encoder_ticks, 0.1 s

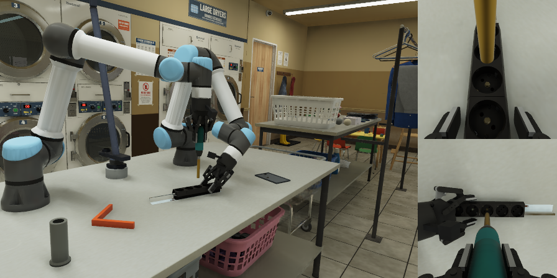R joints 39 17 86 102 89 58, 440 69 1002, -1 0 -100, -31 -95 0, 32. L joints 1 20 128 131 47 66, 454 116 792, -22 -67 -70, -95 32 -1, 59. Camera 1199 -854 1196, -60 78 -17, 79 62 4
2496,2241,3025,3212,3065,2705,32,2061,2277,3500,3535,2587,2795,59

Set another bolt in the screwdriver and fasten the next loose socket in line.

2496,2241,3024,3210,3065,2705,22,2055,2264,3497,3515,2589,2788,60
